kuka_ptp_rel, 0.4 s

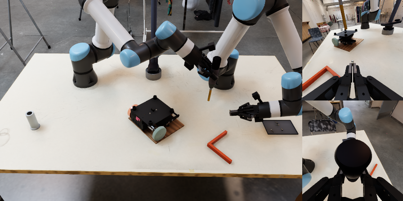R joints 43 21 93 158 62 -26, 432 257 320, 14 76 -63, 98 -17 0, 33. L joints -41 20 117 69 54 5, 446 392 107, -16 -94 -30, -97 21 -14, 2. Camera 1334 13 937, -76 -2 -65, -2 100 0

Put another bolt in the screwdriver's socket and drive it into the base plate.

R: PTP_REL {A1 0.26, A2 0.70, A3 0.08, A4 0.89, A5 0.19, A6 0.22}
R: GRIP(23.2)
L: PTP_REL {A1 5.58, A2 6.14, A3 0.11, A4 -13.06, A5 -7.29, A6 -5.14}
L: GRIP(0.0)
